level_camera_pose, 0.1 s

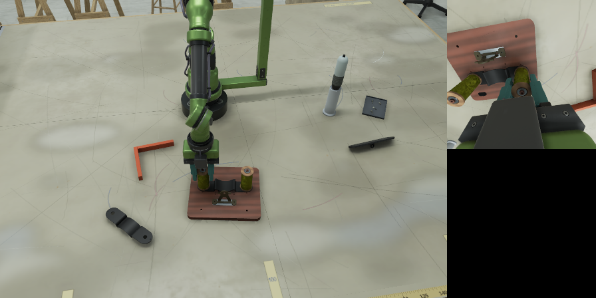R -61 827 697, 1 100 0, -100 1 0, 36. Camera 1652, 0 72 70, 100 0 0
R485707424501600500400501500036

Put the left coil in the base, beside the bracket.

R485707424501600500400501500052
